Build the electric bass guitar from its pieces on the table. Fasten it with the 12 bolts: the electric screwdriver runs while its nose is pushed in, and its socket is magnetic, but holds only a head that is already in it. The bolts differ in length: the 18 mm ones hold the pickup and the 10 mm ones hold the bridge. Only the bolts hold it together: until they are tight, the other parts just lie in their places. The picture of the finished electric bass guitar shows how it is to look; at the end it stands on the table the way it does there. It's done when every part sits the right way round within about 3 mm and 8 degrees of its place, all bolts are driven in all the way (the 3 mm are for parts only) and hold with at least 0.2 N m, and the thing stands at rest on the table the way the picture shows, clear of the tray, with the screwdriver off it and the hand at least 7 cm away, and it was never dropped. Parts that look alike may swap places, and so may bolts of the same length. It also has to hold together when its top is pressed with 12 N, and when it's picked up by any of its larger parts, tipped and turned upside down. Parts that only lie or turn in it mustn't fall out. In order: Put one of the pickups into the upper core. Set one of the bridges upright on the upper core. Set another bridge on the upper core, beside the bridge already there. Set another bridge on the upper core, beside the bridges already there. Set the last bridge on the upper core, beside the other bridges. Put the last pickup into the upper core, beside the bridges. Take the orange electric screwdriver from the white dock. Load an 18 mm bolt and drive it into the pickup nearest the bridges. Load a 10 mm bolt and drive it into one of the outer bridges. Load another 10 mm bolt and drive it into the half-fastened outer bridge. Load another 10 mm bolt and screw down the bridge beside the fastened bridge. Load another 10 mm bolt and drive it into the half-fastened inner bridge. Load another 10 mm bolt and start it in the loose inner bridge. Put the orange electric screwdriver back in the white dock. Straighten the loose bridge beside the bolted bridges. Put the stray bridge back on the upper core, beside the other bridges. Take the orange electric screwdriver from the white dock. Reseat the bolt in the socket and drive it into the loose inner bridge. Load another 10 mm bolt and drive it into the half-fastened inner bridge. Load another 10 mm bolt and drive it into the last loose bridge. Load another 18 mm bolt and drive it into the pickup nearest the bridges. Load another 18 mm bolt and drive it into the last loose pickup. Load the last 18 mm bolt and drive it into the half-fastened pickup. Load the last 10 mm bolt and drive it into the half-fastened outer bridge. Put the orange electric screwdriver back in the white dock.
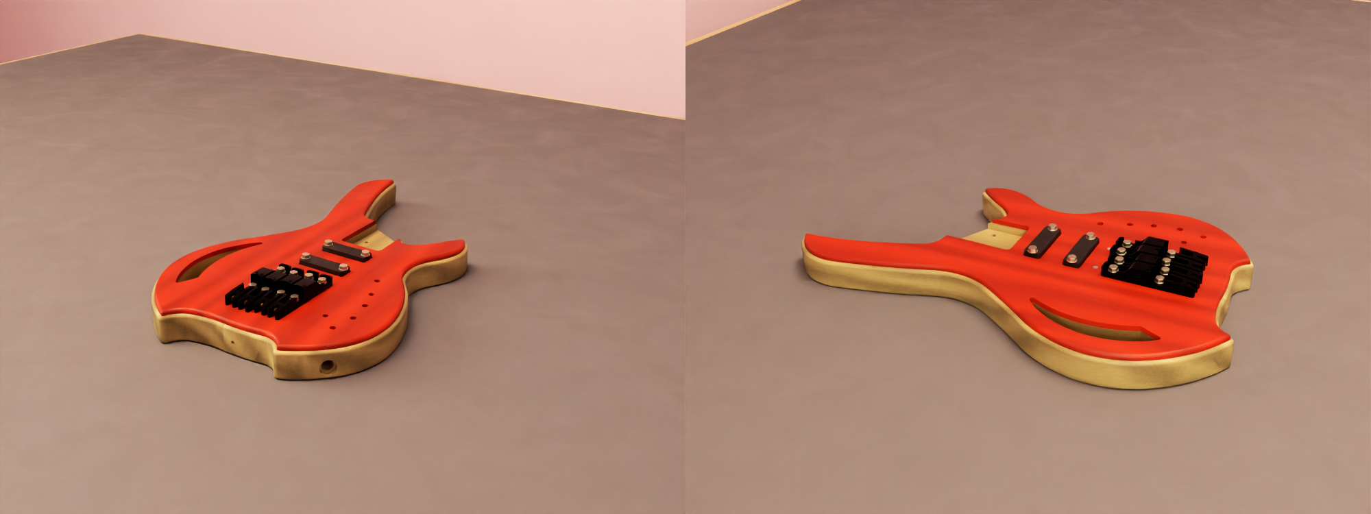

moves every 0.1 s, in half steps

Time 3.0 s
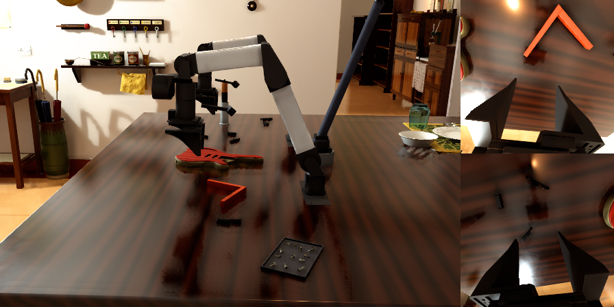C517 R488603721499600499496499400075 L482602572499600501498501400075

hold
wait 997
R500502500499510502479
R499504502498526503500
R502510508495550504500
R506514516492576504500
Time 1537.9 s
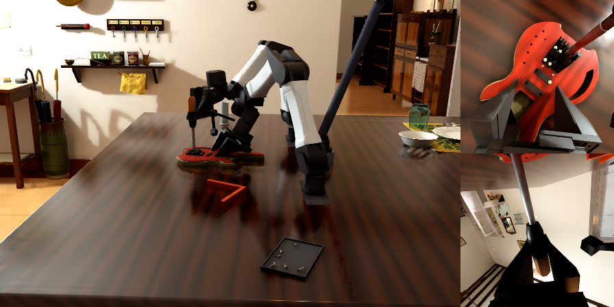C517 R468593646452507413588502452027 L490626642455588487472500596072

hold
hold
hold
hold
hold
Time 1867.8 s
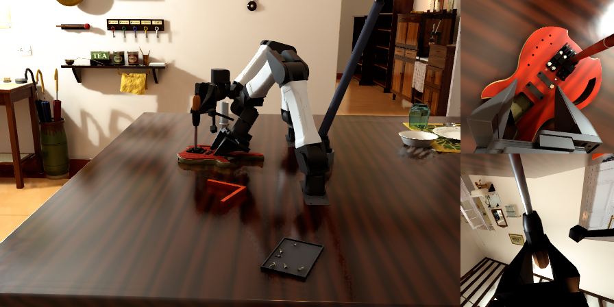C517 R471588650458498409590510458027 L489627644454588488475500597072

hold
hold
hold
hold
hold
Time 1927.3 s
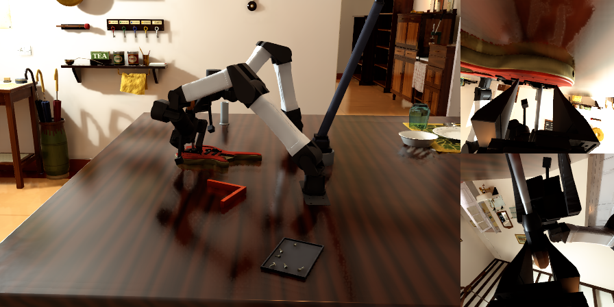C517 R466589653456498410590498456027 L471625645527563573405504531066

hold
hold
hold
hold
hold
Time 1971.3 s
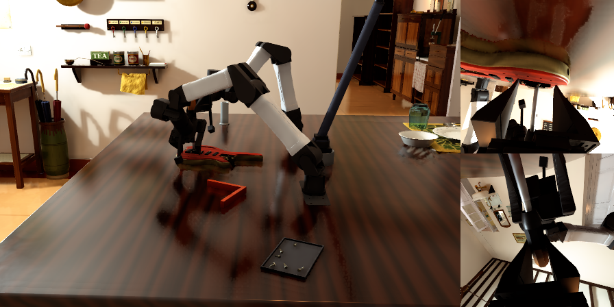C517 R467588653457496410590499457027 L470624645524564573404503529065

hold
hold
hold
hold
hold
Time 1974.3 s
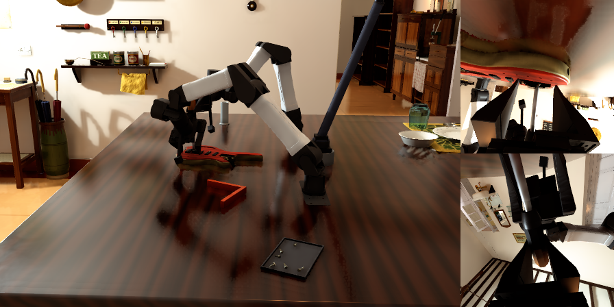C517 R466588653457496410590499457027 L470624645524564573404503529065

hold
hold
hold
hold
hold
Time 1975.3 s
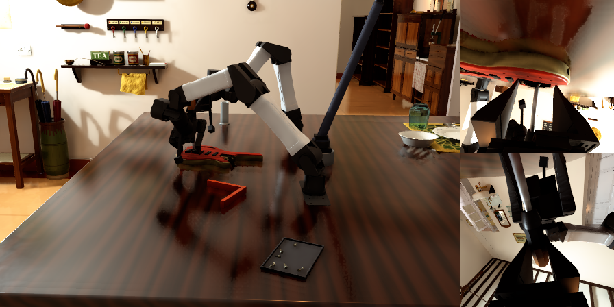C517 R467588653457496410590499457027 L470624645524564573404503529065

hold
hold
hold
hold
hold
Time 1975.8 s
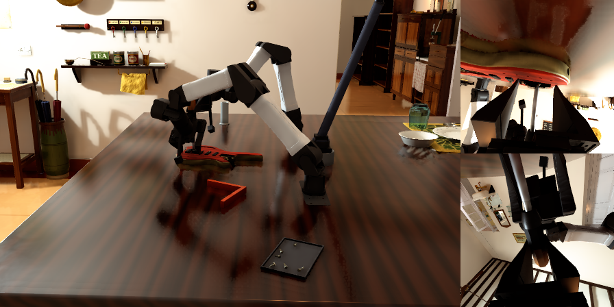C517 R467588653457496410590499457027 L470624645524564573404503529065

hold
hold
hold
hold
hold
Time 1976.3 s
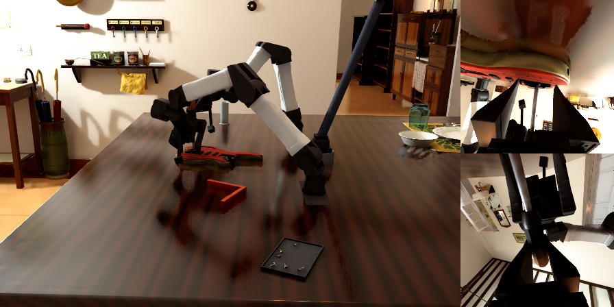C517 R467588653457496410590499457027 L470624645524564573404503529065

hold
hold
hold
hold
hold
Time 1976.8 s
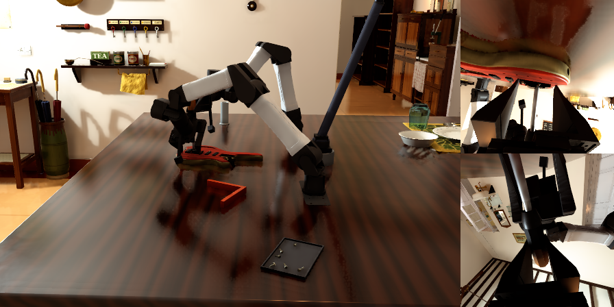C517 R467588653457496410590499457027 L470624645524564573404503529065

hold
hold
hold
hold
hold
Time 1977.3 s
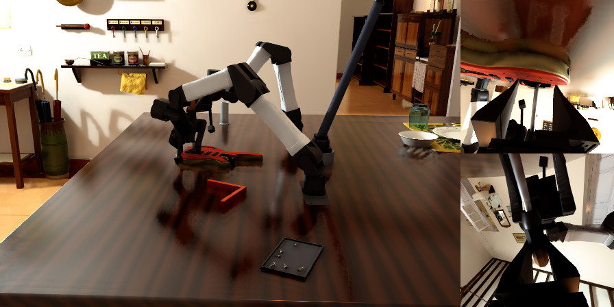C517 R467588653457496410590499457027 L470624645524564573404503529065

hold
hold
hold
hold
hold
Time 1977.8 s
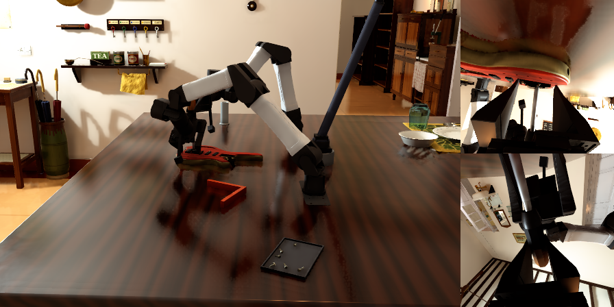C517 R467588653457496410590499457027 L470624645524564573404503529065

hold
hold
hold
hold
hold
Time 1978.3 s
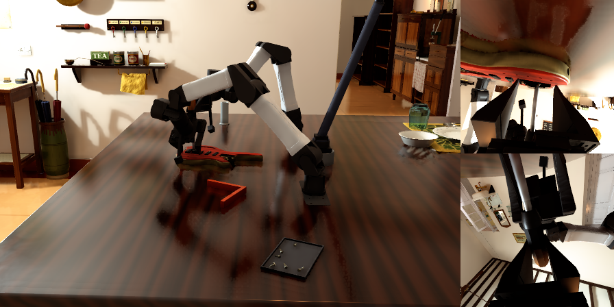C517 R467588653457496410590499457027 L470624645524564573404503529065

hold
hold
hold
hold
hold
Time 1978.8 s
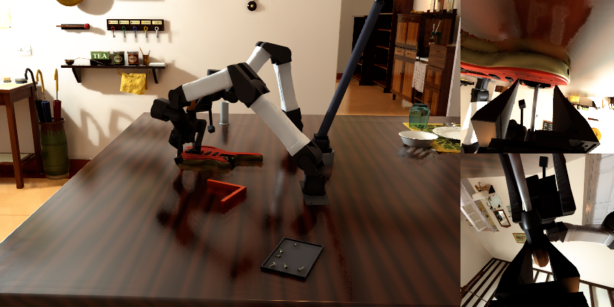C517 R467588653457496410590499457027 L470624645524564573404503529065

hold
hold
hold
hold
hold
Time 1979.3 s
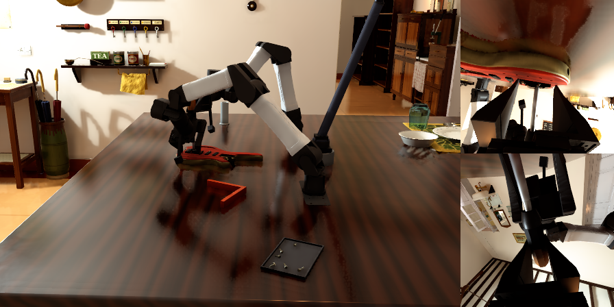C517 R467588653457496410590499457027 L470624645524564573404503529065

hold
hold
hold
hold
hold
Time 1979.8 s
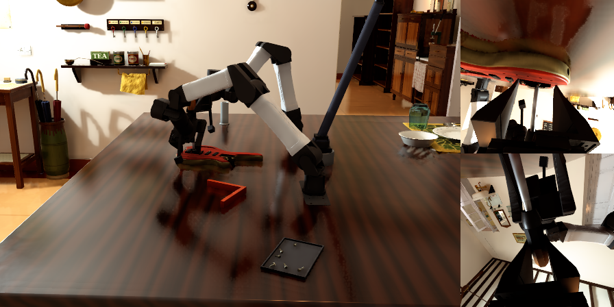C517 R467588653457496410590499457027 L470624645524564573404503529065

hold
hold
hold
hold
hold
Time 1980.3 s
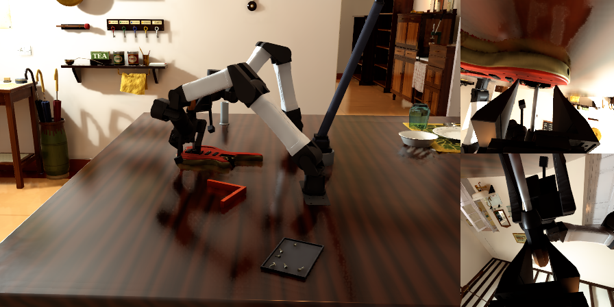C517 R467588653457496410590499457027 L470624645524564573404503529065

hold
hold
hold
hold
hold
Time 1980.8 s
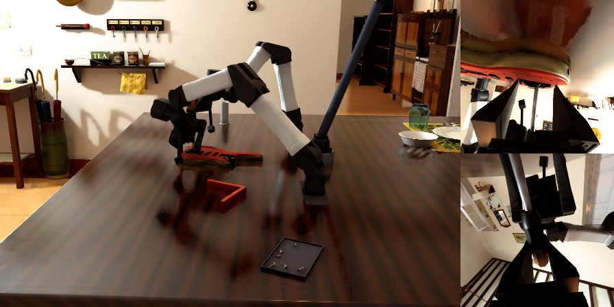C517 R467588653457496410590499457026 L470624645524564573404503529065

hold
hold
hold
hold
hold
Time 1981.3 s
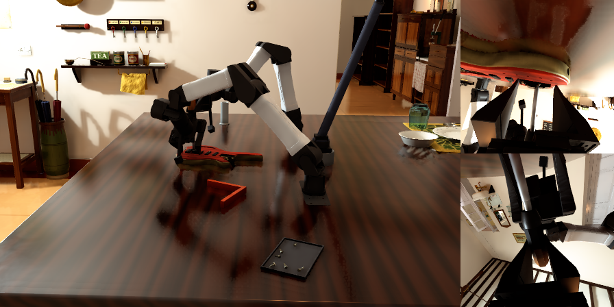C517 R467588653457496410590499457027 L470624645524564573404503529065

hold
hold
hold
hold
hold
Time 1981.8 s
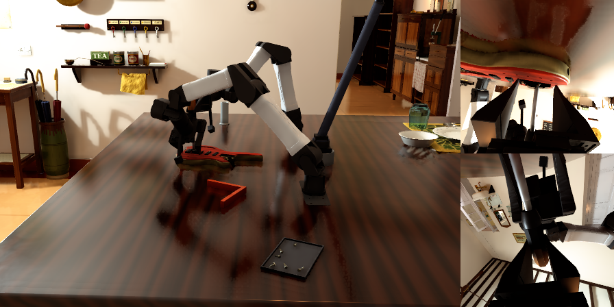C517 R467588653457496410590499457027 L470624645524564573404503529065

hold
hold
hold
hold
hold
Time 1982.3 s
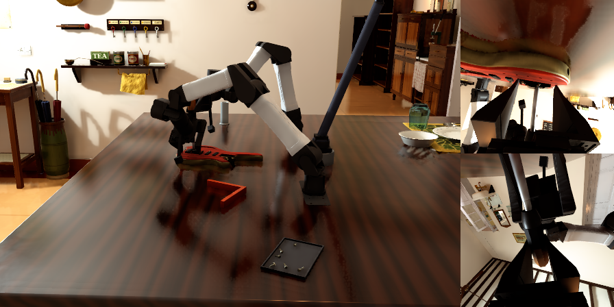C517 R467588653457496410590499457027 L470624645524564573404503529065

hold
hold
hold
hold
hold
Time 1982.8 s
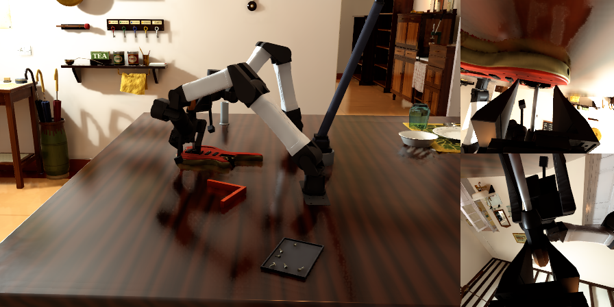C517 R467588653457496410590499457027 L470624645524564573404503529065

hold
hold
hold
hold
hold
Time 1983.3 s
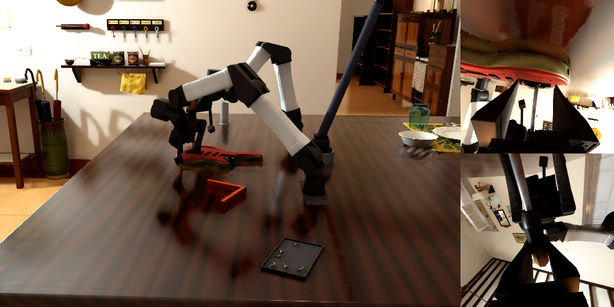C517 R467588653457496410590499457027 L470624645524564573404503529065

hold
hold
hold
hold
hold
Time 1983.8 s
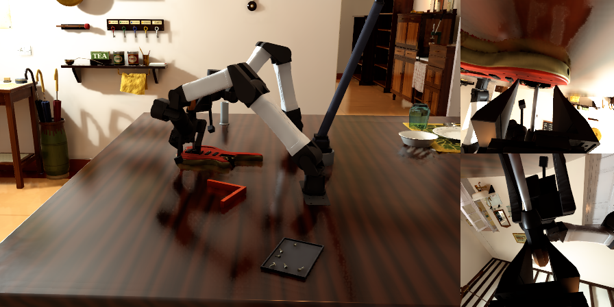C517 R467588653457496410590499457027 L470624645524564573404503529065

hold
hold
hold
hold
hold
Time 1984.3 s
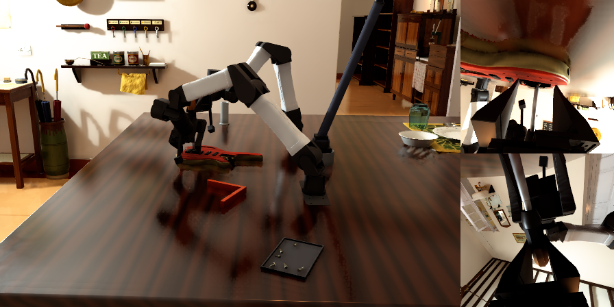C517 R467588653457496410590499457027 L470624645524564573404503529065

hold
hold
hold
hold
hold
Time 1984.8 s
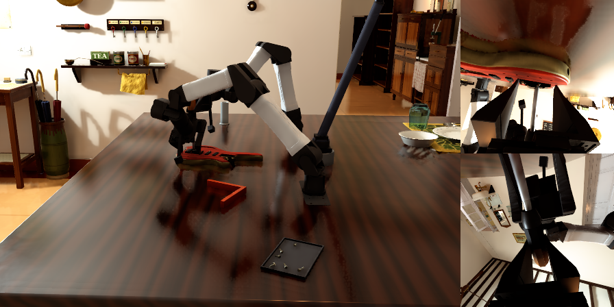C517 R467588653457496410590499457027 L470624645524564573404503529065

hold
hold
hold
hold
hold
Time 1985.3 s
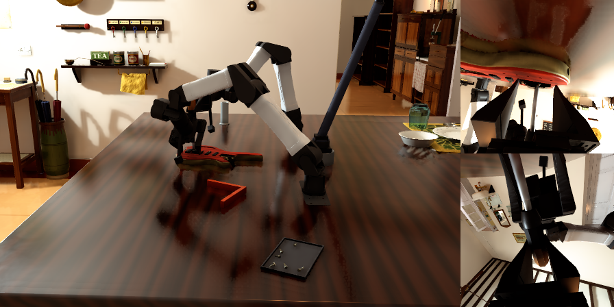C517 R467588653457496410590499457027 L470624645524564573404503529065

hold
hold
hold
hold
hold
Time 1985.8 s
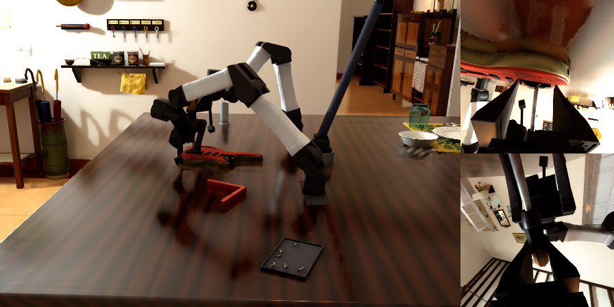C517 R467588653457496410590499457027 L470624645524564573404503529065

hold
hold
hold
hold
hold
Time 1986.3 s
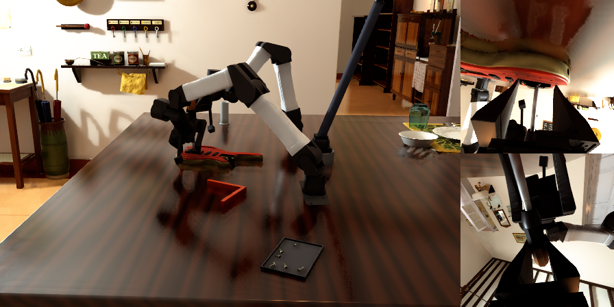C517 R467588653457496410590499457027 L470624645524564573404503529065

hold
hold
hold
hold
hold
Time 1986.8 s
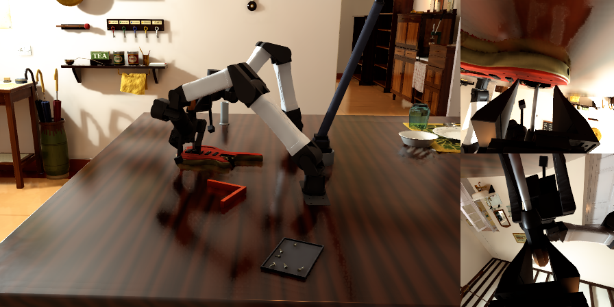C517 R467588653457496410590499457027 L470624645524564573404503529065

hold
hold
hold
hold
hold
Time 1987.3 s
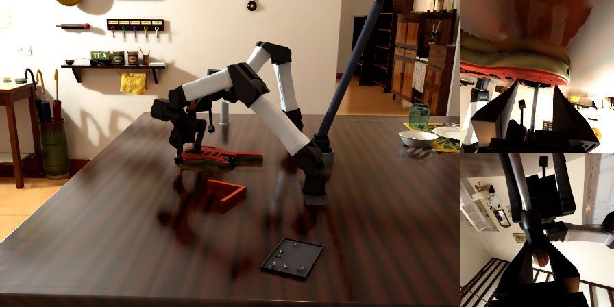C517 R467588653457496410590499457027 L470624645524564573404503529065

hold
hold
hold
hold
hold
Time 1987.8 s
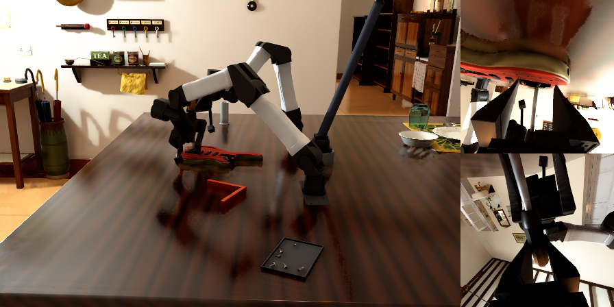C517 R467588653457496410590499457027 L470624645524564573404503529065

hold
hold
hold
hold
hold
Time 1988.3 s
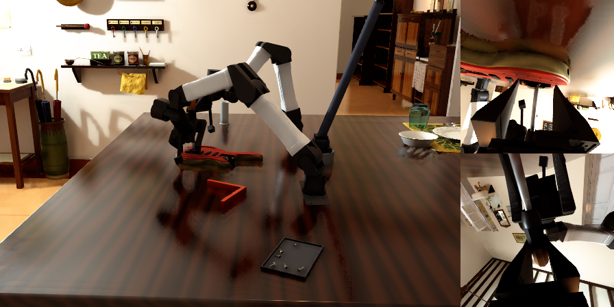C517 R467588653457496410590499457027 L470624645524564573404503529065

hold
hold
hold
hold
hold
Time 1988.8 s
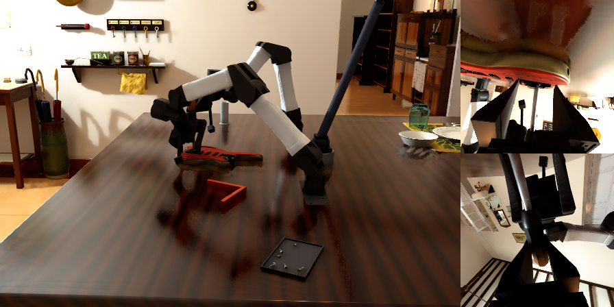C517 R467588653457496410590499457027 L470624645524564573404503529065

hold
hold
hold
hold
hold
